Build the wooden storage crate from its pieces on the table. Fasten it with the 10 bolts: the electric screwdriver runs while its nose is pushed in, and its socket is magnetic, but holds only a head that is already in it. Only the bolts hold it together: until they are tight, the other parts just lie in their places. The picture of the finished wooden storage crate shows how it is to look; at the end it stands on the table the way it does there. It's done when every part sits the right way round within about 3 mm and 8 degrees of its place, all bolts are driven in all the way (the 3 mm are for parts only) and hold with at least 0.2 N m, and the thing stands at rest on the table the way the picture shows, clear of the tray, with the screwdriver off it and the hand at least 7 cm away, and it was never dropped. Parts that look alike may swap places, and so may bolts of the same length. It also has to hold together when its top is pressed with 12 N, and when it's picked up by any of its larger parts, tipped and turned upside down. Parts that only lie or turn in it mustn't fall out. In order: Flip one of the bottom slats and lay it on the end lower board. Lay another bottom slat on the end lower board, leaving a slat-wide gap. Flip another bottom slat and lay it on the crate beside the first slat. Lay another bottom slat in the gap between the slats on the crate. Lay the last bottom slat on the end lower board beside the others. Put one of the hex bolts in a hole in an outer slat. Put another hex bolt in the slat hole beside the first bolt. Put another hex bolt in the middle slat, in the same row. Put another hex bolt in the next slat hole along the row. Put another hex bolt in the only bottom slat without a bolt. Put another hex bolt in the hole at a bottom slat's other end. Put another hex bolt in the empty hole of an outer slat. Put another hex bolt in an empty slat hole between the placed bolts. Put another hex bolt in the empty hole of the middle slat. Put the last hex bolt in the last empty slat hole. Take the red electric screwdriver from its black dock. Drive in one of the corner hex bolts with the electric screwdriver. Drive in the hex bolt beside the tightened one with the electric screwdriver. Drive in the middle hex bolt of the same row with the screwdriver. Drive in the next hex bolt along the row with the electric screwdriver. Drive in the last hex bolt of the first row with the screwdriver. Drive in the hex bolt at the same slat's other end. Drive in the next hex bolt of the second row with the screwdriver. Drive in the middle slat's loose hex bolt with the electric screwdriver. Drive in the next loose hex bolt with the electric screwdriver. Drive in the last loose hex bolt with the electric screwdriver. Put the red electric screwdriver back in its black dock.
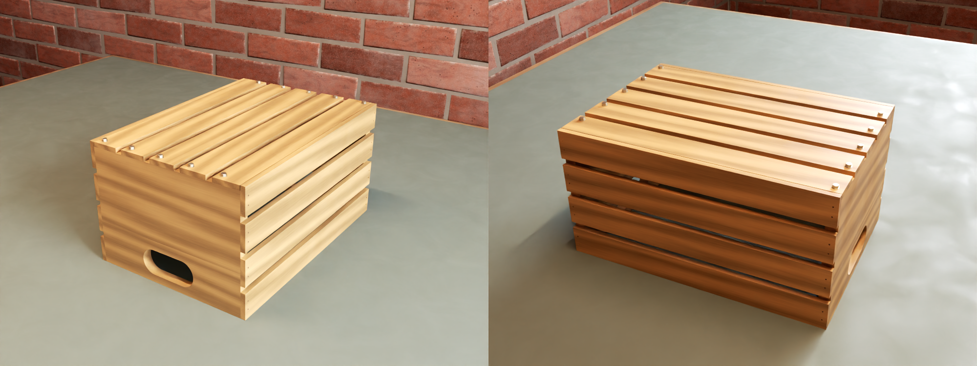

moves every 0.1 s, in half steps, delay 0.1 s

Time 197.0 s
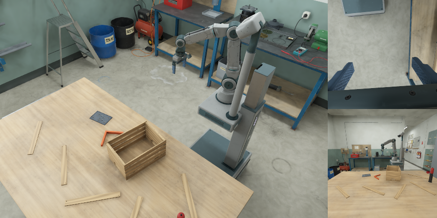C544 R524763637500600501434500425110e605674618

R500500497 B581499501
R500500497 B580500501
B578500502
R500500497500498500500 B577500501
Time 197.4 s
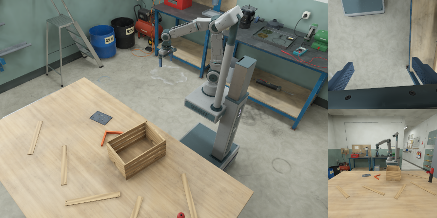C544 R497763661500600501434500425110e581674639

R500500500 B575500500
R499500501500500500500 B573500500
B569500500
B566500500
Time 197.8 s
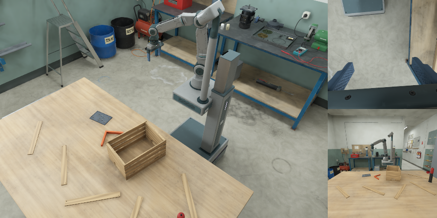C544 R478763678500600501434500425110e559674658

B562500500
B558500500
B553500499
B549500499
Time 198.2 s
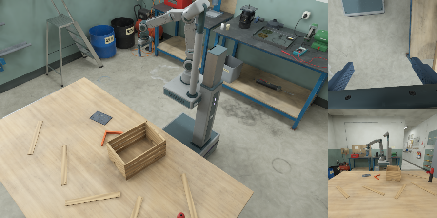C544 R460763694500600501434500425110e541674674

B544500500
B538500500
B532500500
B526500500
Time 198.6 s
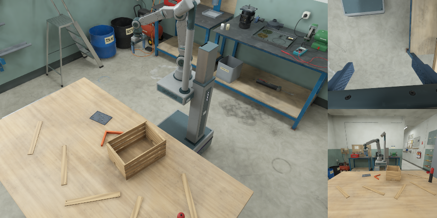C544 R448763704500600501434500425110e529674685

B521500500
B515500500
B508500500
hold
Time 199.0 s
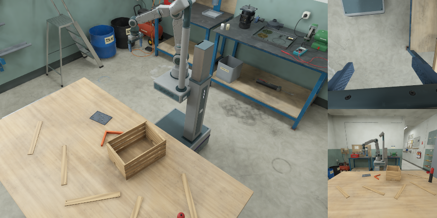C544 R443763709500600501434500425110e524674689

hold
hold
hold
hold
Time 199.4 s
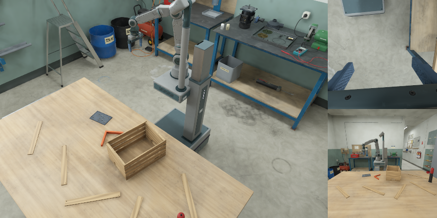C544 R443763708500600501434500425110e524674689

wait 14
R500500497 B501500504
R498500493500498500500 B504500510
R495500485500496500500 B507500518
R492500479500494500500 B510500526
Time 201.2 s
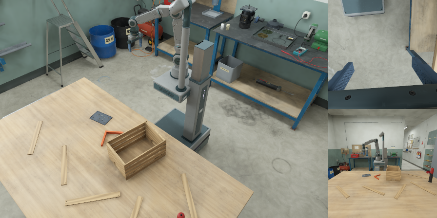C544 R441763705500600501437500423110e523674689

R492500476500494500500 B512500533
R494500475500492500500 B515501540
R496500475500492500500 B517501546
R496500475500492500500 B520501552
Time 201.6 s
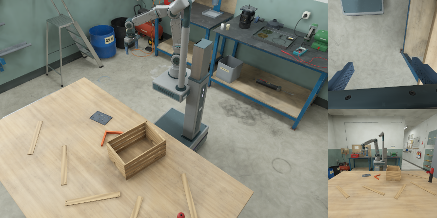C544 R433763692500600501449500414110e516674689

R498500479500494500500 B522501556
R498500482500496500500 B524501563
R499500480500496500500 B526502568
R502500477500494500500 B528502573
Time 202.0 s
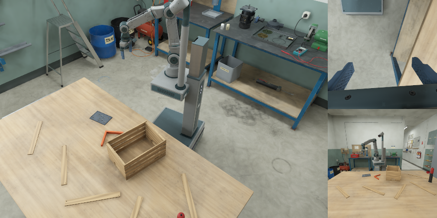C544 R425763674499600501468501405110e507674689

R502500480500494500500 B530502577
R502500486500496500500 B531502580
R504500487500496500500 B533503584
R505500486500496500500 B533503587
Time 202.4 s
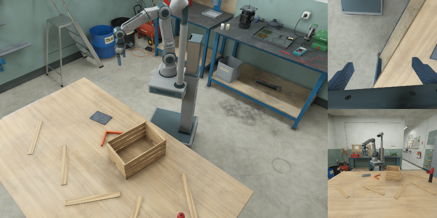C544 R420763654499600501490501401110e495674686

R504500487500496500500 B534503589
R503500491 B535503589
R503498494 B536503591
R501500496500498500500 B535503591
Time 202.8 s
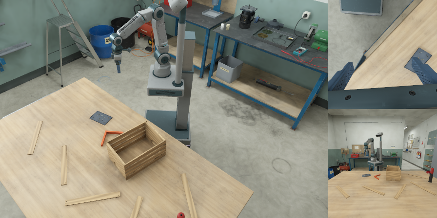C544 R419763626499600501520501402110e482674680

B535503592
R504500498 B535503590
R500500500 B535503589
R499500501 B534503587
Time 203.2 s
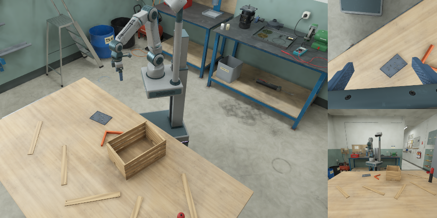C544 R424763605499600500542501409110e471674671

R497500503500502500500 B532503585
R494500503 B531503582
R492500506500504500500 B530503577
R489500506 B529503573
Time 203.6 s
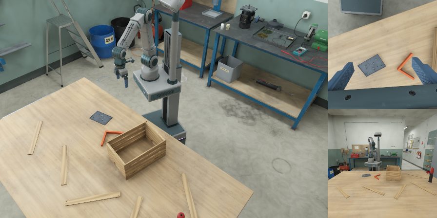C544 R432763585499600500562501421110e464674661

R486500506500504500500 B527503568
R486498506500504500500 B525502563
R483498506500506500500 B523502557
R482500508500506500500 B521502552
